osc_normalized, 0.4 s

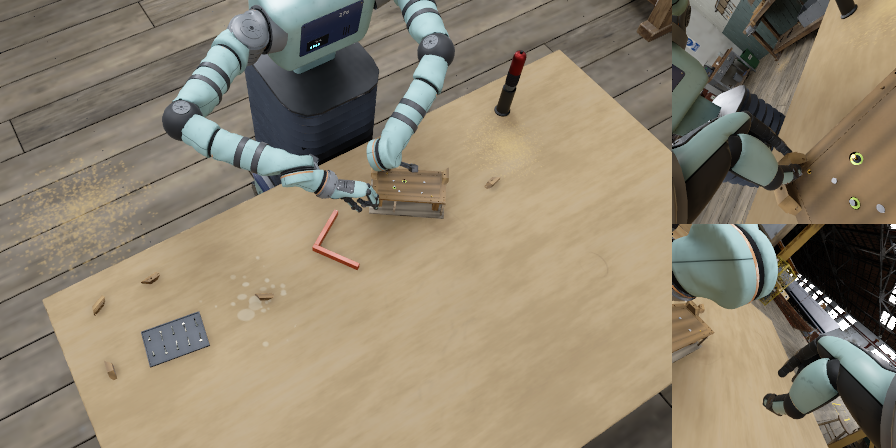R 599 -198 223, 28 27 -92, 56 74 38, 15, tips 12 20 104, 12 59 105, 5 37 63. L 442 -29 90, -1 0 -100, 81 -59 -1, 5, tips 12 -27 104, 13 -52 105, 6 -38 53. Base. Camera 1254 -688 1492, -44 27 -86, 53 85 0

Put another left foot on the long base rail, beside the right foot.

[0.000, 0.000, 0.000, 0.000, 0.000, 0.000, 0.62, 0.000, 0.000, 0.000, 0.000, 0.000, 0.000, 0.000, 0.000, 0.000, -0.006, 0.000, -0.017, 0.000, 0.000, 0.000, 1.00, 0.000, 0.000, 0.000, 0.000, 0.000, 0.000, 0.000, 0.000, 0.000, 0.000, 0.000, 0.000]
